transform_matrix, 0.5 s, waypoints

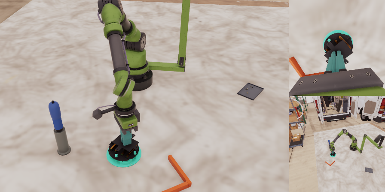R 472 47 71, 0 0 -100, -85 -52 0, 5. Camera 1184 208 787, -80 -11 -59, -13 99 0
matrix: 0.523 -0.852 0.002 0.472 -0.852 -0.523 -0.004 0.047 0.005 0.000 -1.000 0.071; gripper: 0.005

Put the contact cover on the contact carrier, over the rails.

matrix: 0.588 -0.809 0.002 0.475 -0.809 -0.588 -0.004 0.039 0.005 0.000 -1.000 0.057; gripper: 0.000
